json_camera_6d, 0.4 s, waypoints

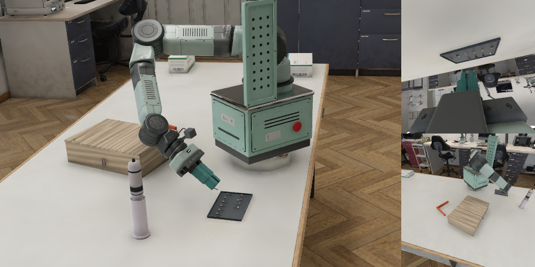R 35 136 1542, 75 65 -12, 43 -35 83, 6. Camera 772, -5 -93 -37
{"arm": {"position": [0.035, 0.136, 1.542], "rotation": [-0.498, 0.672, 0.548, 0.434, -0.353, 0.828], "gripper": 0.006}}

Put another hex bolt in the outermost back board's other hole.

{"arm": {"position": [-0.095, 0.080, 1.629], "rotation": [-0.592, 0.298, 0.748, 0.686, -0.301, 0.663], "gripper": 0.000}}
